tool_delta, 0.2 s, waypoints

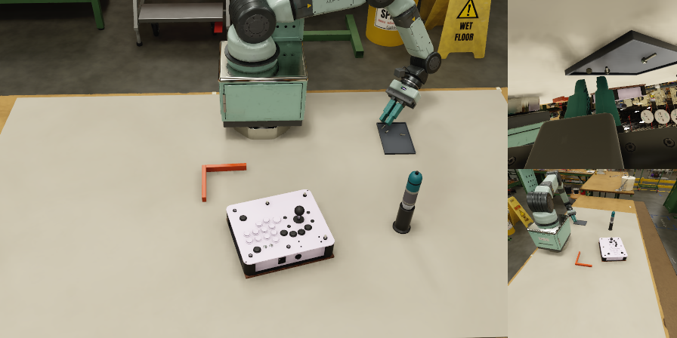R 421 1134 1386, -55 62 -56, 71 0 -71, 12. Camera 1168, 0 70 72, 100 0 0

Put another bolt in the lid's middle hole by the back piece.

R508498506501500501501
